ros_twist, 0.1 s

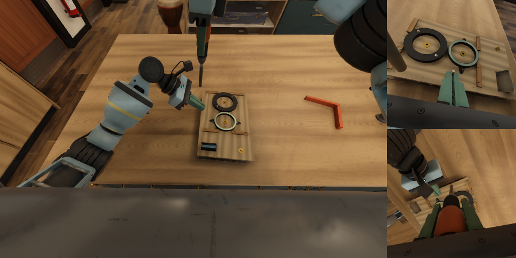R 600 -21 264, 1 1 -100, 97 -26 1, 37. L 535 -25 80, -10 -75 -65, -99 10 4, 2. Base. Camera 202 1 473, 51 1 -86, 1 -100 0

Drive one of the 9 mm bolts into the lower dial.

right_twist: {linear: {x: -0.142, y: 0.099, z: 0.095}, angular: {x: 0.00, y: 0.00, z: 0.00}}
right_gripper: {position: 0.000}
left_twist: {linear: {x: 0.018, y: 0.097, z: 0.067}, angular: {x: -1.08, y: 0.28, z: -0.61}}
left_gripper: {position: 0.000}
cmd_vel: {linear: {x: 0.000, y: 0.000}, angular: {z: 0.00}}
